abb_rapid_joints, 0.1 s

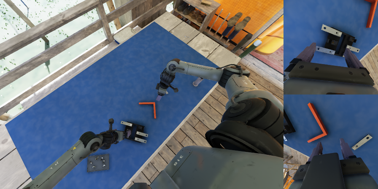R joints 10 57 -33 94 -72 -16 71, 332 -346 88, -7 29 -95, 48 -83 -29, 60. L joints 63 30 -111 105 -41 -23 -75, 320 30 99, 0 -34 -94, -74 -63 23, 94. Torso joints 556. Base. Head -43 69. Camera 201 -39 903, 26 -25 -93, -69 -73 0
T_ROB_R: MoveAbsJ [9.5,57.1,-32.9,93.6,-71.8,-16.2,71.0], vmax, fine, tool0;
T_ROB_R: g_MoveTo 60.3;
T_ROB_L: MoveAbsJ [63.1,29.8,-110.8,105.3,-40.8,-23.2,-75.3], vmax, fine, tool0;
T_ROB_L: g_MoveTo 93.8;
Set_torso [556.3];
Set_base [0.0,0.0,0.0];
Set_head [-43.5,68.8];

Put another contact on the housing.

T_ROB_R: MoveAbsJ [8.8,57.8,-31.9,93.0,-71.4,-20.2,80.5], vmax, fine, tool0;
T_ROB_L: MoveAbsJ [58.9,35.1,-107.3,107.0,-38.0,-22.3,-64.5], vmax, fine, tool0;
